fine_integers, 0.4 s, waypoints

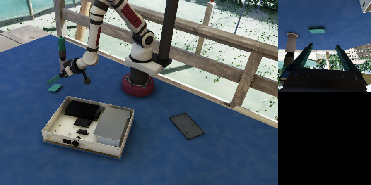R 305 -274 90, 19 -74 -64, 98 17 9, 80. Camera 969 546 768, -71 -39 -58, -54 84 9
30496,-27409,8969,15541,17599,-6181,7974

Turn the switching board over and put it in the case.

27322,-26877,4633,14763,19551,-6052,7973
